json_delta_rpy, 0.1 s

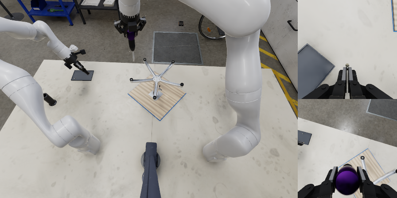R 497 121 1168, 35 12 -93, 30 -95 -1, 36. L 515 459 860, -7 -45 -89, -66 -65 38, 2. Camera -93 4 1570, 51 3 -86, 6 -100 0

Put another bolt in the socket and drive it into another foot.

{"right": {"position": {"x": -11.6, "y": 15.4, "z": -0.4}, "rotation": {"roll": 0.0, "pitch": 0.0, "yaw": 1.8}, "grip": 0.31}, "left": {"position": {"x": -4.7, "y": -18.7, "z": 9.7}, "rotation": {"roll": -4.5, "pitch": -2.2, "yaw": -4.2}, "grip": 0.00}}
